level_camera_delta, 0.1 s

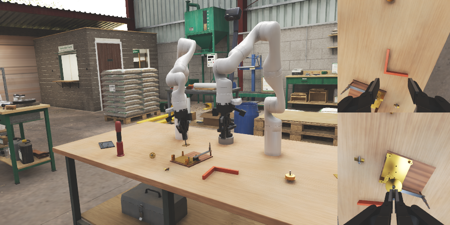R 68 385 1415, 11 99 -8, 45 2 89, 4. L 246 326 1208, 0 100 0, -39 0 -92, 60. Camera 1297, -1 18 98, 100 5 0

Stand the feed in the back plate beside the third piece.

R503506503507526507497 L500500500500500500500
